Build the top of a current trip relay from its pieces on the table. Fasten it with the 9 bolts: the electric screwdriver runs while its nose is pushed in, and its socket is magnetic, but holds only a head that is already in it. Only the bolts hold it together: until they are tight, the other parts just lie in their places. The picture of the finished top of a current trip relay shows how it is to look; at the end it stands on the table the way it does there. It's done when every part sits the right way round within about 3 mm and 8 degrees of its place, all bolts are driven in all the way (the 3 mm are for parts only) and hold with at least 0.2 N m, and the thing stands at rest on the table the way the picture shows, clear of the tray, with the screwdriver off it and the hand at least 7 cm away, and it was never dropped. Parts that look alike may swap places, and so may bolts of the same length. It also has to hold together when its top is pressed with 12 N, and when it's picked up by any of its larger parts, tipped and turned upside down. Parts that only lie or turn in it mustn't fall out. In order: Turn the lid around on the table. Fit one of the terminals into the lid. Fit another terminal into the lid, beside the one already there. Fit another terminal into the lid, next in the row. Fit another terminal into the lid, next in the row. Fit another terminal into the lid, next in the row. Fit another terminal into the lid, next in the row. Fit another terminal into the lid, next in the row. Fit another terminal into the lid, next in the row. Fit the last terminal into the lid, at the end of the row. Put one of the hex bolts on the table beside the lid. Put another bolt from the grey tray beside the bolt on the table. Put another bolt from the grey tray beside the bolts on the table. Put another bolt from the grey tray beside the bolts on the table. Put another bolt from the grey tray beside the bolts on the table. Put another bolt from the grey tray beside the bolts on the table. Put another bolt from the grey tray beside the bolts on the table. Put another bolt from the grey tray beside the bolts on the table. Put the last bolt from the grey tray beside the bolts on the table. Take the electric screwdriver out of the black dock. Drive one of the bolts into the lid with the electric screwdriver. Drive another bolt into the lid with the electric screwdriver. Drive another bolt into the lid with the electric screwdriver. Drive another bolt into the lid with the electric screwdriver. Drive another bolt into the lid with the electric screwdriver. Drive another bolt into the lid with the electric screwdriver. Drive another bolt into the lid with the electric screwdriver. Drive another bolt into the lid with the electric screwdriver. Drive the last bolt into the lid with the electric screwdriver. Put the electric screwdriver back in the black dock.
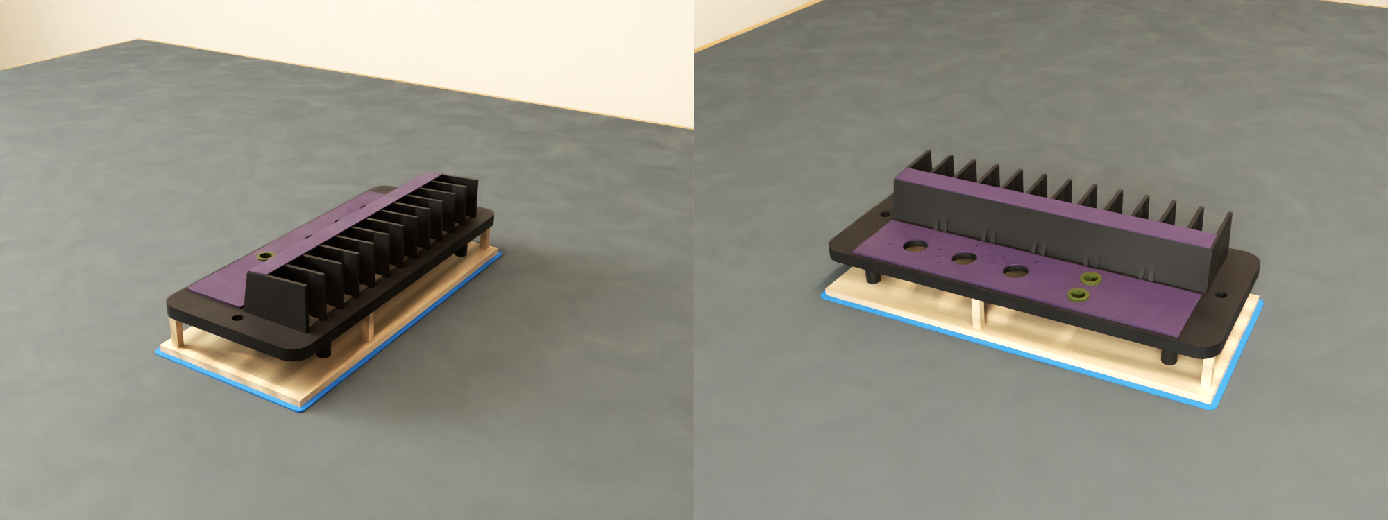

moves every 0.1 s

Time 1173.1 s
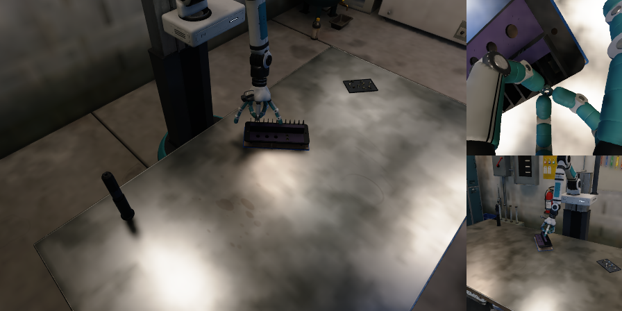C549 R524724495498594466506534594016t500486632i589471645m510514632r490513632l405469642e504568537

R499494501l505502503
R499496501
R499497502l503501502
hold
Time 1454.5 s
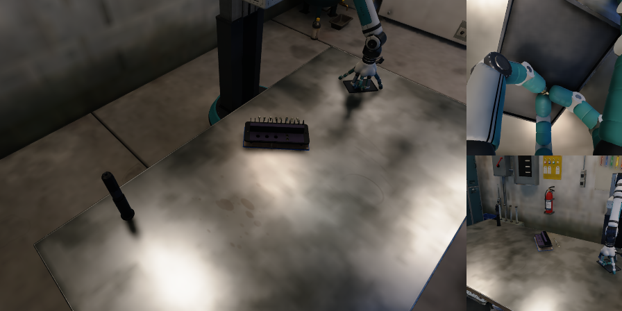C549 R656740570500600500460500408009t500488631i600468639m508510632r492510632l399467639e602603615

Rt500497501i502499499m500502500r500502500l495499496
Rt500495501i509497494m502504500r498504500l491497493
Rt500495502i508497494m502505501r498505501
Rt500496501i511496491m502504501
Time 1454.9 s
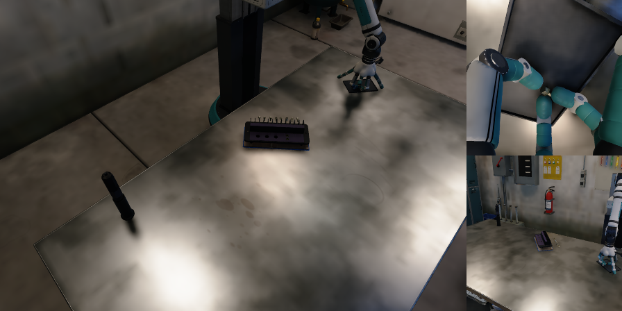C549 R656741570500600500460500408018t500483633i607465634m510514632r490514632l393465634e602603615

Ri507498494
Rl496499496
R499497500
R499495500l496499496
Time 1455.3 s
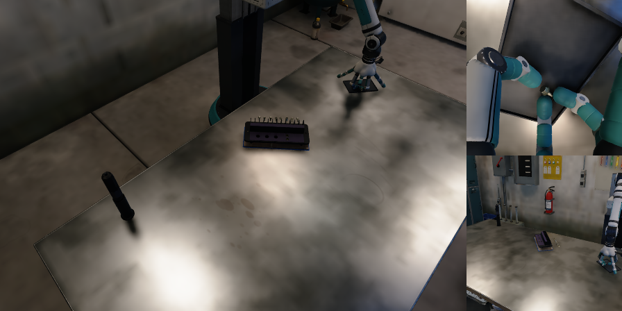C549 R656740570500600500460500408021t500481633i613463629m511515633r490515633l392465633e602603615

R499493501
R500491501l496499496
R500488500
R499488500
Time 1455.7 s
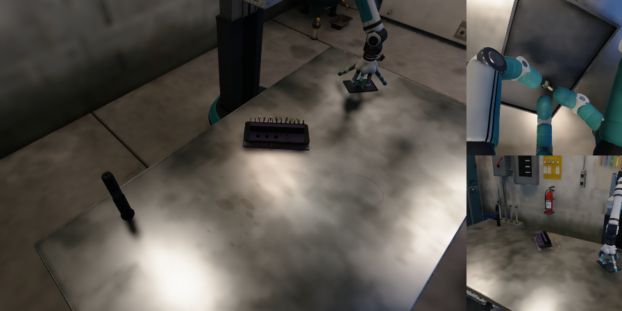C549 R656737570500600500460500408021t500481633i613463629m511515633r490515633l392465633e602600616

hold
R499497500l494498494
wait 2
Rt500501500m500499500r500499500l497499497
R497497502t500501499r500499499
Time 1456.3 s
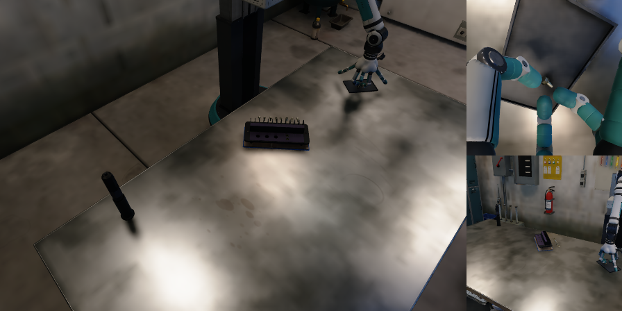C549 R656735570500600500460500408021t500482633i613463629m511515633r490515633l390464632e601599616

R493495505t500504498i499500501m498497498r502497498l499499499
R488493510t500507496i496501504m496495496r504495496l501500501
R484492513t500508494i494502505m495493494r505493495l504501504
R484492513t500506496i493502506m496495496l507502505
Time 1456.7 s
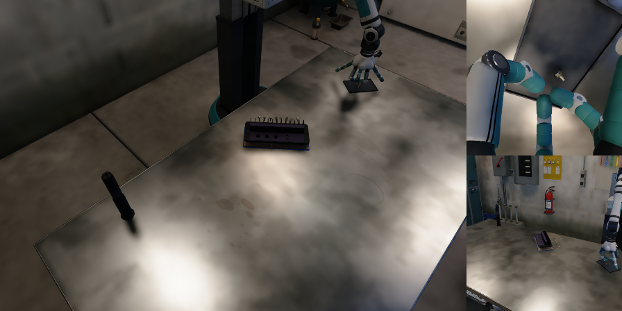C549 R653733573500600500460500408012t500487630i611464631m509512630r492511630l390464632e600594617

R486493512t500496503i503499497m502502503r498503503l496499496
R490495508t500494505m502504504
Rr498505504
hold
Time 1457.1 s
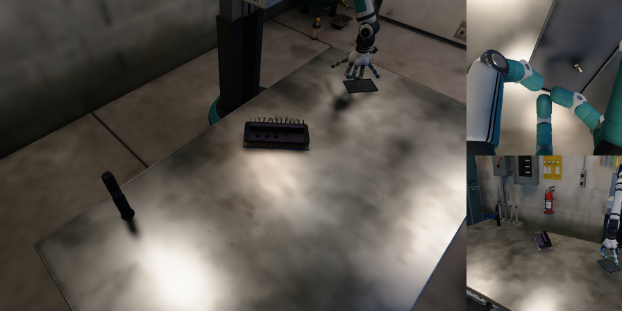C549 R648731577500600500460500408013t500485631i611464631m509512632r491512632l389464631e598589618

hold
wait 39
Rt500499500m501501500r499501500
R500500499t500496500m503504500r497504500
R502501497t500499500m501501500r499501500
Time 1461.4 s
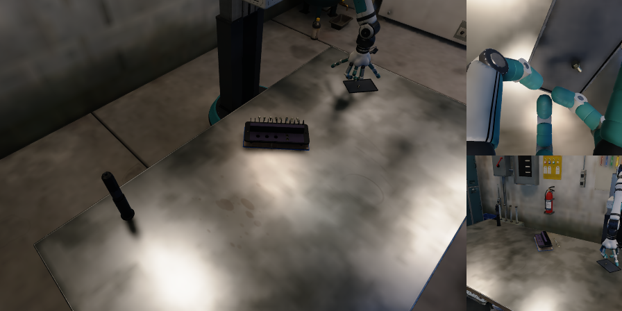C549 R648731577500600500460500408018t500483632i613463629m510514632r490514633l387463629e599590618

R504503494t500497500m502503500r498503500
R506505491500499500500t500494500m503505500r497504500
R508506490m504505500r496505500
R509506489t500495500
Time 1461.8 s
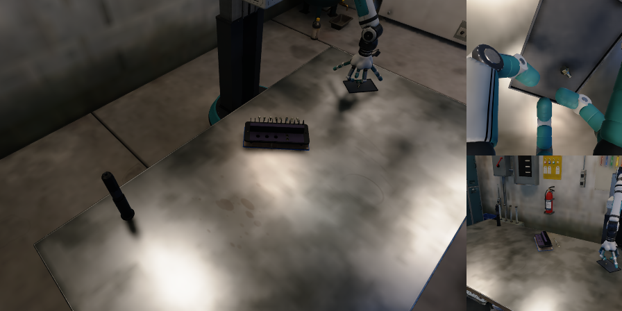C549 R651734574500600500461500408029t500477632i613463629m513518632r487518632l387463629e600594617

R507504491
R504502493
R502500497
R500499499
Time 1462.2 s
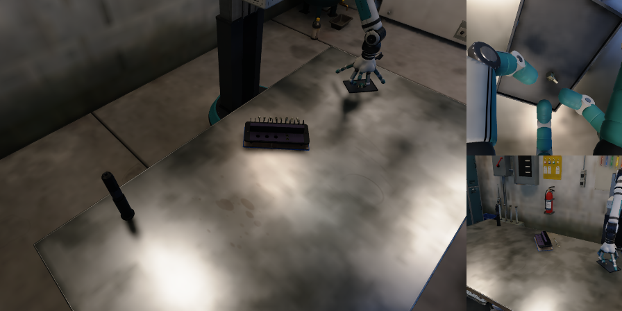C549 R654735571500600500461500408033t500475632i613463629m515520632r485520633l387463629e601598616

R499499500
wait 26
Rt500501500r500499500
R500500500500499500500t500504500m498497500r502497500
R501502499500498500500t500502499i499500501m499499499r501499499l501500501
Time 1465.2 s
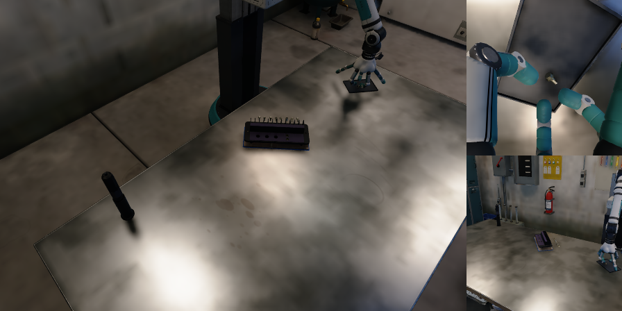C549 R654735571500600500461500408030t500477632i613463629m514519632r486519633l387463629e601598616

R502505498500498500500t500503498i495502505m498497498r502497498l505502504
R502508498500497500500t500503498i494502505m498498498r502497498l506502505
R502510499t500503499i494502505m498498499l506502505
R501510499500498500500i494502505l506502505
